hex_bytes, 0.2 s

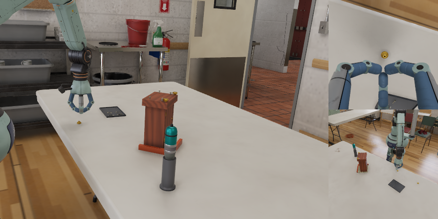R -340 444 1322, 0 100 0, -26 0 97, 7, tips 0 -12 132, 10 6 132, -10 6 132. Base. Camera 494, 2 29 96, 100 -6 0

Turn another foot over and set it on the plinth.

80F806857800800800F2E800800800800800800800800800800800800
